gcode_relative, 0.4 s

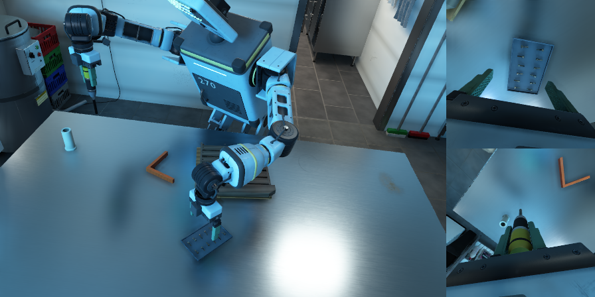R 560 -260 332, 0 0 -100, 0 100 0, 32. L 641 354 68, 0 -1 -100, 29 96 -1, 110. Base. Camera 1197 753 937, -66 -42 -63, -58 81 7

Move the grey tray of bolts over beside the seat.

T1 G91 G1 X0.0 Y0.0 Z0.0 A0.0 B0.0 C0.0 S14.6
T2 G91 G1 X6.2 Y11.4 Z-8.8 A0.0 B0.0 C2.3 S110.0
